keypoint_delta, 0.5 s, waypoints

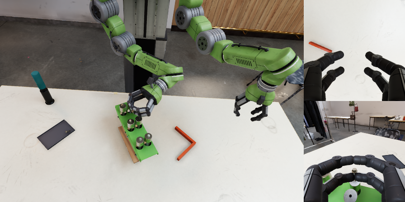R -42 590 460, -70 24 -67, -69 3 73, 0, tips 18 -6 129, 18 4 129, -18 8 129, -18 -8 129. L 426 573 463, 0 100 0, 93 0 -37, 42, tips 18 29 147, 18 -29 147, -18 -29 146, -18 29 147. Base. Camera 1591, 5 75 66, 100 -7 0

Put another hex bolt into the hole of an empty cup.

R522535504498489498498488498t500507495i500489493m500488493r500511493 L500500500495500502504500498t500499500i500500500m500499500r500501500 B500500500
